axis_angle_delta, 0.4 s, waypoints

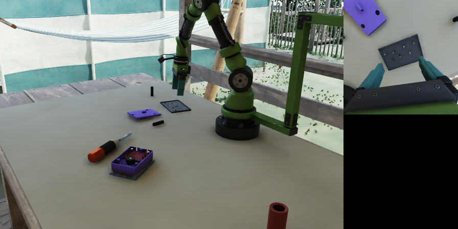R 29 -363 84, 9 -3 -100, -37 -93 0, 94. Camera 923 906 548, -53 -77 -35, -83 56 1

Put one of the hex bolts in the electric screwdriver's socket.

position: -0.4 -0.9 0.6; rotation: 0.20 0.38 -0.90 3.7; gripper: 5.4
